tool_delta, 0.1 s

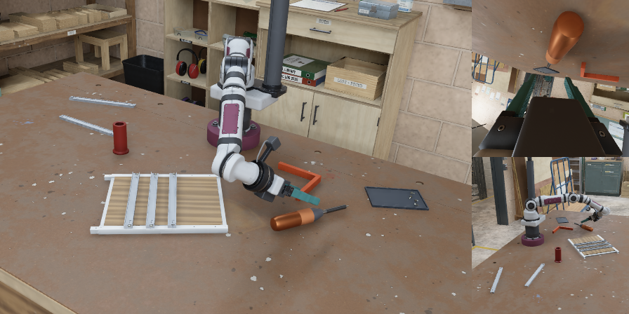R 198 610 1005, 76 51 41, -54 13 83, 60. Camera 690, 3 46 89, 100 -6 0

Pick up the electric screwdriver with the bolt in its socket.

R515499498503496516500
